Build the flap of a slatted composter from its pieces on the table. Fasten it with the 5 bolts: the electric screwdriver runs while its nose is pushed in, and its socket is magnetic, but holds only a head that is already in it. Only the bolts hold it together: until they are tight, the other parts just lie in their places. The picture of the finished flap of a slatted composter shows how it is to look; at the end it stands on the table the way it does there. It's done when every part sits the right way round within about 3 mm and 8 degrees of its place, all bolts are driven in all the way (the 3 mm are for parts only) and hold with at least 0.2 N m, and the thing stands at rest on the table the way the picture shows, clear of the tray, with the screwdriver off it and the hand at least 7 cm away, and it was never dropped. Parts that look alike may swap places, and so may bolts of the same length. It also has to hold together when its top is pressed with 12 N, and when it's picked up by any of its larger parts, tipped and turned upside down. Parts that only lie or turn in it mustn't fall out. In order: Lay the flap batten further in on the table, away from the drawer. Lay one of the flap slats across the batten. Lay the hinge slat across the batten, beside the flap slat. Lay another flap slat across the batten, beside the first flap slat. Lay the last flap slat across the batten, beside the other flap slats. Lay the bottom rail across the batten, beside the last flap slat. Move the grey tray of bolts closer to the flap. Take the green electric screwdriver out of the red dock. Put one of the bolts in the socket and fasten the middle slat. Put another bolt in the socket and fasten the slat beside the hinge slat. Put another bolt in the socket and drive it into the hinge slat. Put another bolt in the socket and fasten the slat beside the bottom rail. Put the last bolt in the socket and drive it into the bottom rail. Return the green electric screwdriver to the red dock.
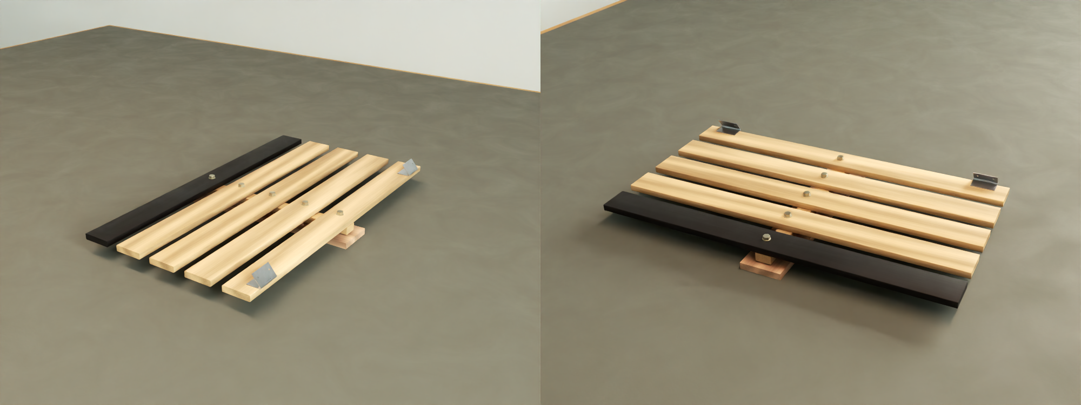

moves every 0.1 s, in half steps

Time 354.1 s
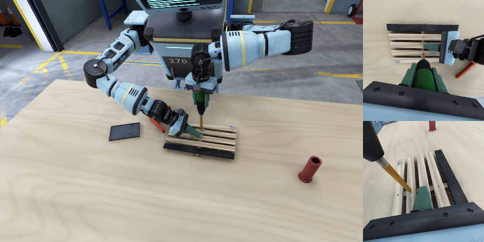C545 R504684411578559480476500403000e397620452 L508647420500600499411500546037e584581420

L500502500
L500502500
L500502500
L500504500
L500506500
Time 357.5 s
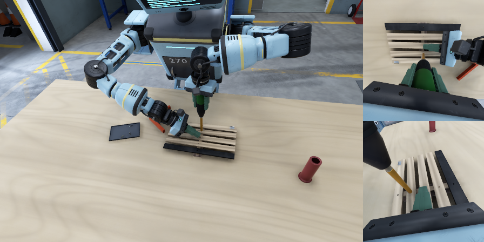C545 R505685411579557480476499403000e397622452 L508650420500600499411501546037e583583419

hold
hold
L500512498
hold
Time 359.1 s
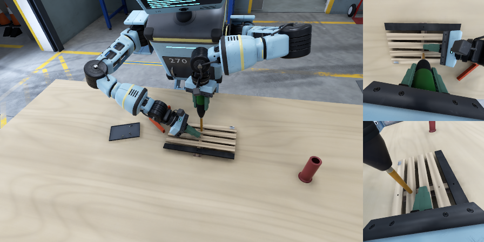C545 R505685412579558480476499403000e397622452 L508651420500600499411501546037e584584418

hold
hold
L500512498
hold
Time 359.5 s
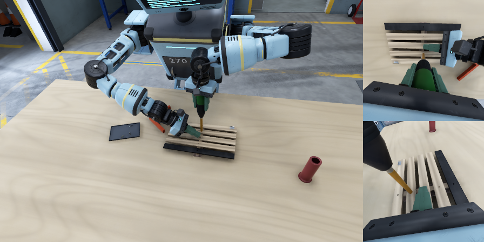C545 R505685412579558480476499403000e397622452 L508651420500600499411501546037e584584418

hold
hold
L500512500
hold
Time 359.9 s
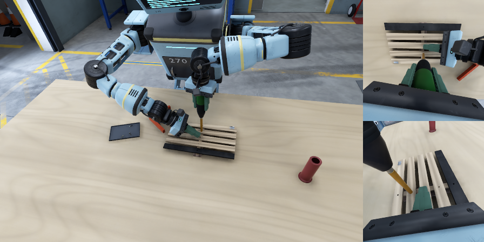C545 R505685412579558480476499403000e397622452 L508651420500600499411501546037e583584418

hold
hold
hold
hold
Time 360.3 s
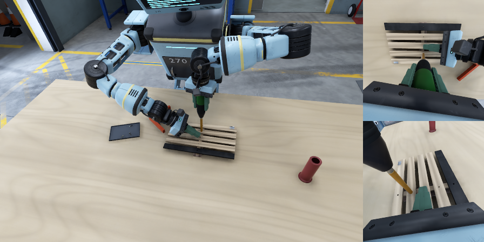C545 R505685412579558480476499403000e397622452 L508651420500600499411501546037e583584418

hold
hold
hold
hold
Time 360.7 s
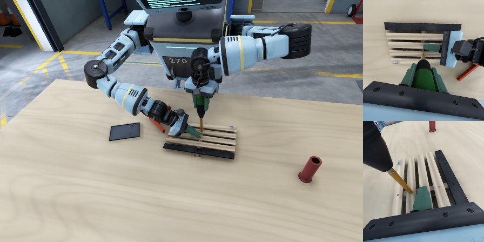C545 R505685412579558480476499403000e397622452 L508651420500600499411501546037e584584418

hold
hold
hold
hold
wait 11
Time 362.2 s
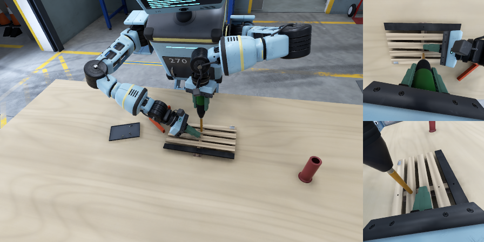C545 R505685412579558480476499403000e397622452 L508651420500600499411501546037e583584418

L500502500
L500488500
L502476500
R498512500503500504514 L502464500
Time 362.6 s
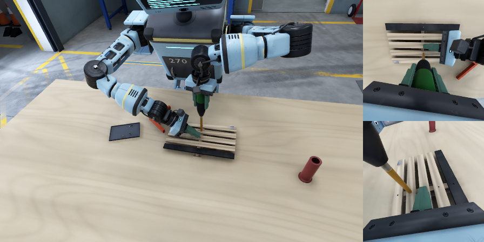C545 R505685411579558480476499403000e397622452 L508648420500600499411500546037e584583419

R496498501503500504506 L500460500
R492478501501500504507 L498466500
R470456505500498502500 L498478500
R442446514500496502504 Le499490504
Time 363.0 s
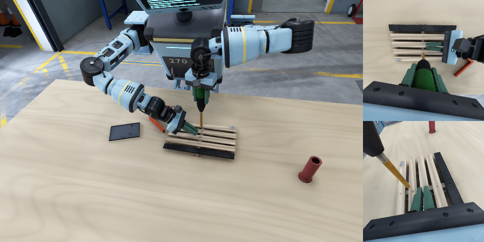C545 R500679412578559481476500403007e394618453 L508642420499600499411500546037e585581420

R424458521501486506500
R421474526502468514500 L500498502
R423488527503452518500e467534534
R427500527500440522500
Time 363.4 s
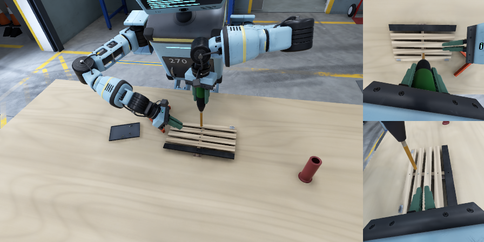C545 R483673417574567501502499400007e383622463 L508642420500600499411500546037e585580420

R429508526498432525503
R429510524496430525500
R429508522492430524500
R428508520488430524500
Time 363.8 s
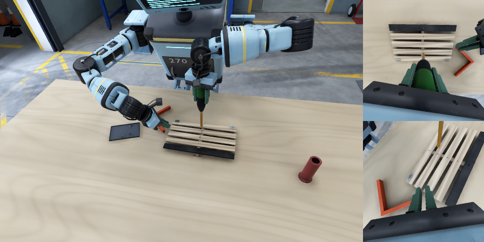C545 R468675422553580530550499414010e385621461 L508642420500600499411500546037e585580420

R428510518486430523503e515472483
R427510514483430521500
R427510512481430519500
R429510510478430516500
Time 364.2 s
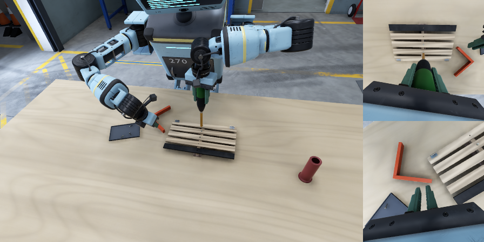C545 R452677425522590537586499450013e386616459 L508642420500600499411500546037e585580420

R428510508476432512503e486478511
R428508508475432510500
R430506508473432507500
R432506507474432502500
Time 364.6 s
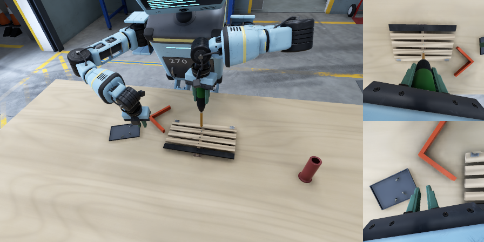C545 R437679427501597524600499498016e381612463 L508642420500600499411500546037e585580420

R432506505473432498503e455488546
R436506505475432496500
R440510504477436494500
R448522503480442491500
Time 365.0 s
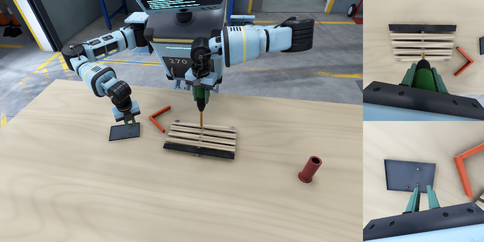C545 R423681428497600505589500546019e371611475 L508642420500600499411500546037e585580420

R462532502485456492500
R480536501493478495500
R494530501498494498500
R498518500
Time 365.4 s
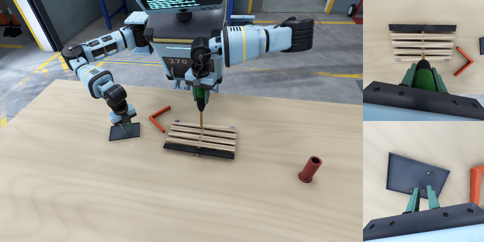C545 R419688428500600500581500559019e366615481 L508642420500600499411500546037e585580420

hold
hold
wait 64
R500500500500500500497
R500502500
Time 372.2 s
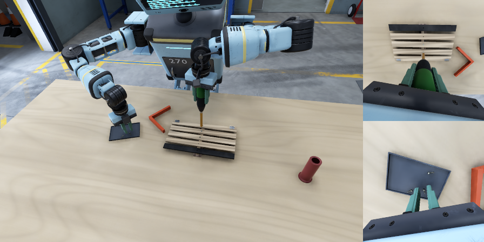C545 R419688428500600500581500558016e366615481 L508642420500600499411500546037e585580420

R500504500500500500495
R500506500
R500506500
R500506500
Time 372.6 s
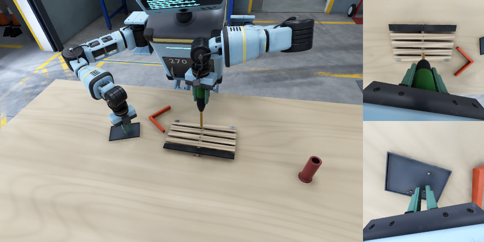C545 R419689428500600500581500558013e367616481 L508642420500600499411500546037e585580420

R500508500e502496498
R500510500
R500508498500500500503
R500510500
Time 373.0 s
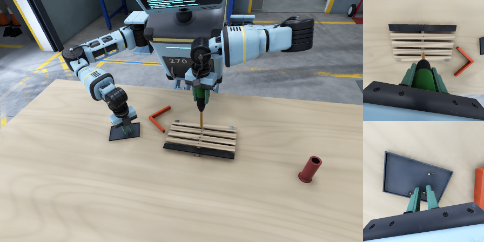C545 R419691428500600500581500558016e367616480 L508642420500600499411500546037e585580420

R500510500500498500496
R500500500500500500500
hold
hold
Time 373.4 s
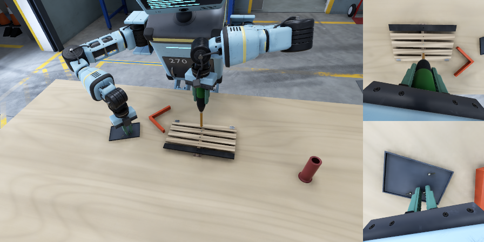C545 R419691428500600500581500558012e367616480 L508642420500600499411500546037e585580420

hold
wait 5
R500500500500500500488
hold
hold
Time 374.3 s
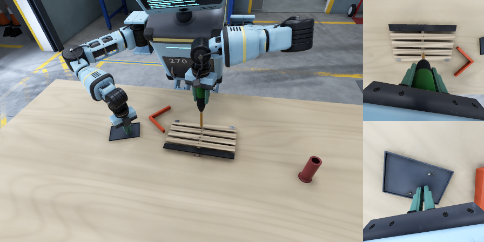C545 R419691428500600500581500558006e367616480 L508642420500600499411500546037e585580420

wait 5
R499500504
R495498509
R492498512
R488500512
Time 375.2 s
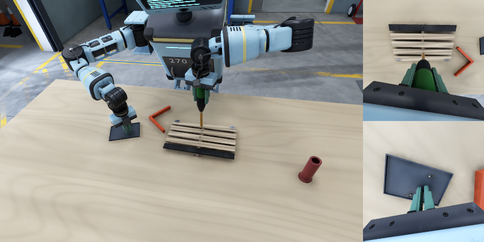C545 R418691429500600500581500558006e366616482 L508642420500600499411500546037e585580420

R490500512
hold
hold
hold
hold
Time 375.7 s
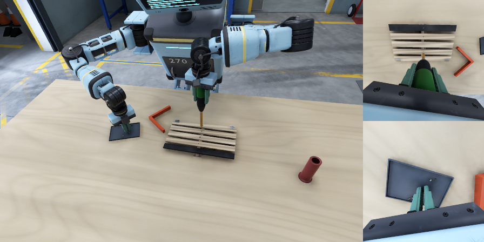C545 R417691430500600500581500558006e365616483 L508642420500600499411500546037e585580420

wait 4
R500500500500498500515
R500500500500498500507
hold
hold
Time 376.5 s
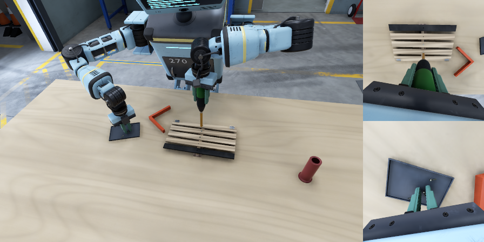C545 R417691430500600500581500559013e365616483 L508642420500600499411500546037e585580420

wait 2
R500500500500500500504
R502494498
R503484493500500500507
R510482486
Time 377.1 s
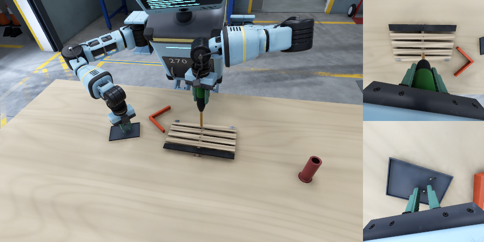C545 R418689430500600500581500559020e365615483 L508642420500600499411500546037e585580420

R517488479
R513496482
hold
R502500500
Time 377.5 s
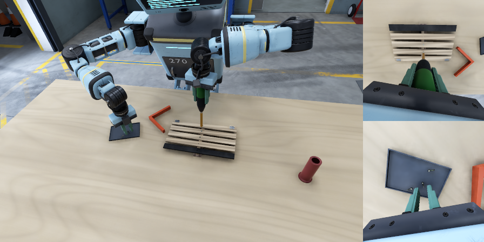C545 R420688426500600500581500559020e367615480 L508642420500600499411500546037e585580420

hold
hold
hold
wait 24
R500500500500500500497
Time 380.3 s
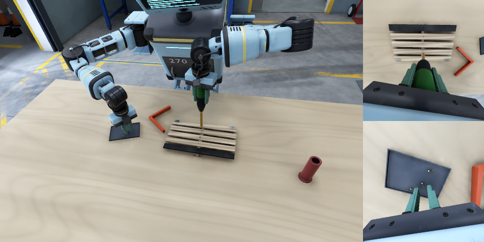C545 R420688426500600500581500559020e367615480 L508642420500600499411500546037e585580420

R500502500500498500500
R500504502500496500496
R500504502500494500500
R500504500500494500500
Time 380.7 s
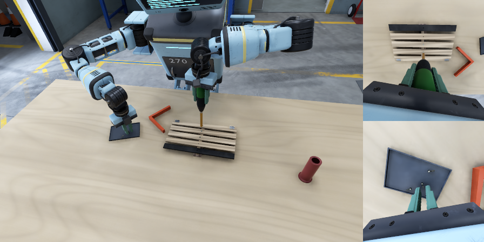C545 R420689427500600500579500562013e367615480 L508642420500600499411500546037e585580420

R500504500500494500500
R500506502500494500497
R500508502500496500507
R500508500
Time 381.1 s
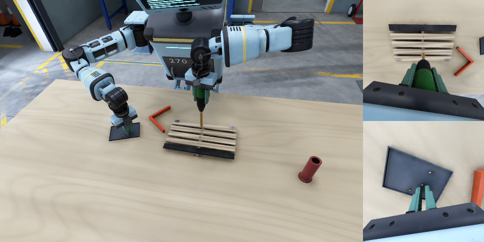C545 R420690427500600500577500564010e368616480 L508642420500600499411500546037e585580420

R500508500
R500508500
R500510500
R500500500
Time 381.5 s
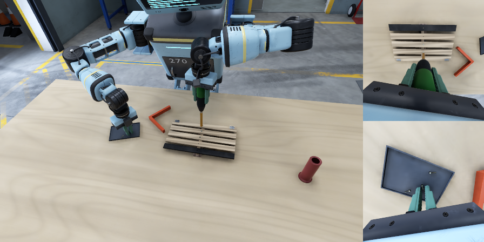C545 R420691427500600500577500564010e368616479 L508642420500600499411500546037e585580420

hold
hold
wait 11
R500500500500500500490
hold
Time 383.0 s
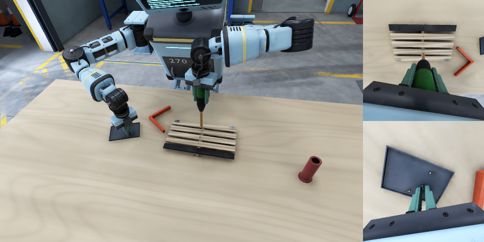C545 R420691427500600500577500564006e368616479 L508642420500600499411500546037e585580420

hold
hold
hold
hold
R500494500
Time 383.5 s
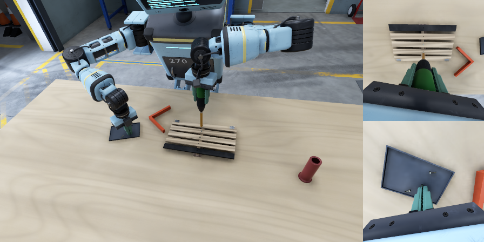C545 R420691427500600500577500564002e368616479 L508642420500600499411500546037e585580420

R500472500
R500452500502506502500
R505450505514528508500
R512460508525550514500
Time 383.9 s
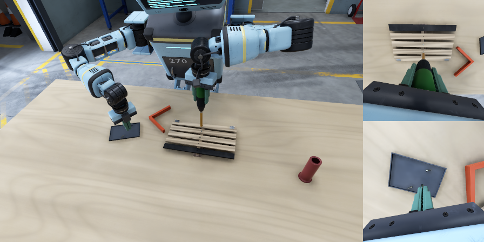C545 R421682427497600507585499553002e368613478 L508642420500600499411500546037e585580420

R515470506531560517500e536482449
R515480508533560515500 L500498500
R515486508534560508500
R517490507533560504500
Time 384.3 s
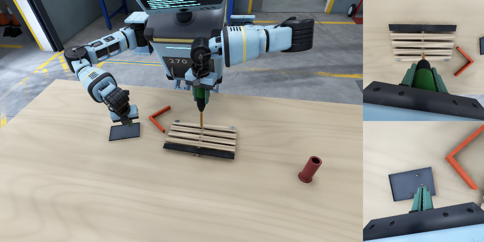C545 R424678429497594533600499510002e375611469 L508642420500600499411500546037e585580420

R519490507535560500500
R523490506534560496500e514508485
R523490504533560492500
R523488502533560490500
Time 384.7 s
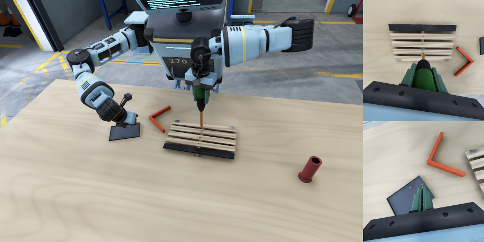C545 R429676430520583552594500465002e379614465 L508642420500600499411500546037e585580420

R525490502532560484500
R528490499529560481500
R528490497525560480500
R528488495523558478500e473520535 L494494501
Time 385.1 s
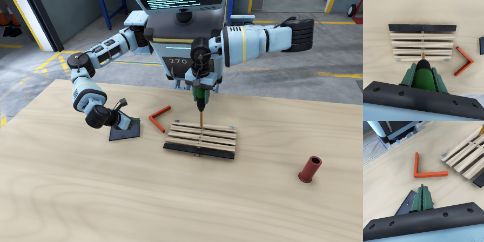C545 R435673430554566552569500428002e376620469 L508642420500600499411500546037e585580420

R527488493520558474500 L475484498
R527488489518556473500 L451470496
R526490487515556471500 L428456496
R528488487511554470500 L414446494
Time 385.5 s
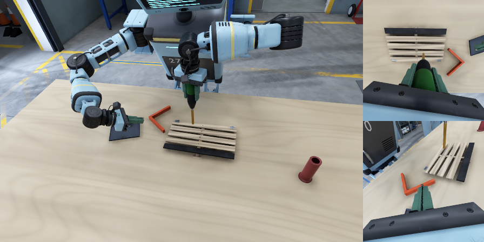C545 R441671427583546530534501406002e369625479 L496635419500600499411500546037e575577419

R528488487507552470500e470540564 L410446493e411472503
R530488485503552471500e477552569 L407448491
R532488482501550471500e483558570 L408448493
R535486482500548474500e492556562 L408452497
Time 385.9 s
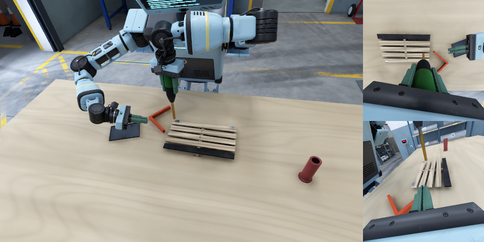C545 R448668424596527497497501400002e364635493 L476624418500600500411500546037e555572420

R546490482496538478500e503554542 L415468500
R555492480495530483500e514552522 L424482505
R552494483496520489500e518548509 L442500508
R536496488499512494500 L463508508
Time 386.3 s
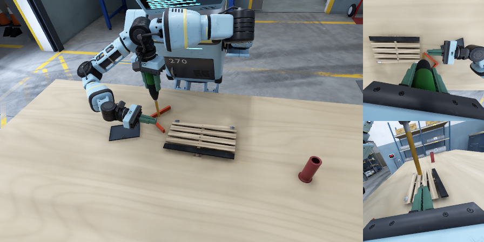C545 R458666420596516477477500403002e367646498 L461622419500600499411500546037e539571424

R519498495500506498500e510518500 L483506505
hold
hold
hold
hold
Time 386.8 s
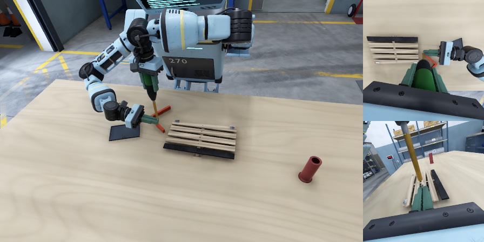C545 R460666419596515476475500403002e368648499 L460622419500600499411500546037e537571424

L500498500
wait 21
L500502500
L500506500
L500510500
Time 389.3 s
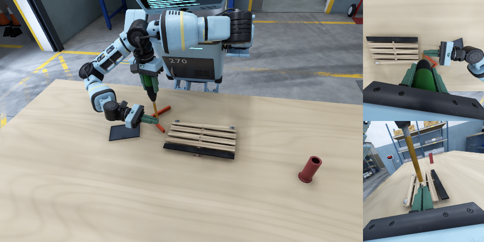C545 R460666419596515476476500403002e368648499 L460624419500600499411500546037e537572424

R500498500 L498508500
L500506500
L500504502
L500502500
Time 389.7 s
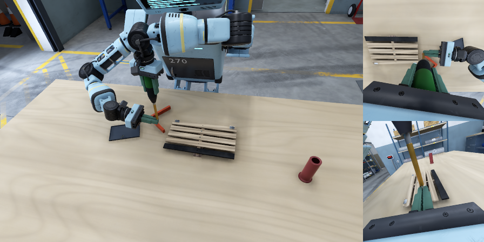C545 R460666419596515476476500403002e368648498 L459626419500600499411500546037e537573423

L500502500
L500502500
hold
L500502500500508500500
